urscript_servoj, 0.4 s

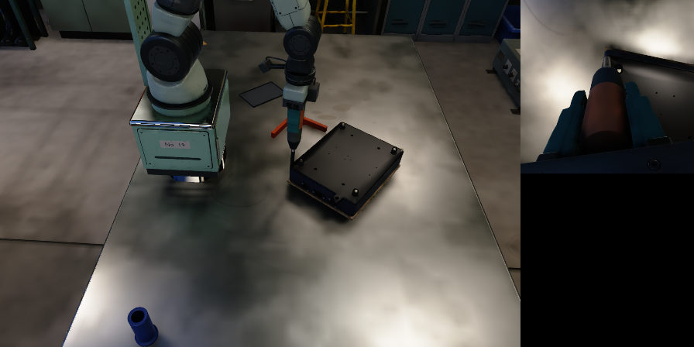R joints 7 16 -2 141 1 24 5, 294 -75 216, -1 0 -100, 25 97 0, 37. Camera 266 -872 831, -5 70 -71, 100 7 -1
servoj([0.1181, 0.2759, -0.0377, 2.4558, 0.0237, 0.4172, 0.0809])
rq_move(155)

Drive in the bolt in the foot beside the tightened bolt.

servoj([0.1167, 0.2513, -0.0418, 2.4539, 0.0229, 0.4436, 0.0879])
rq_move(255)
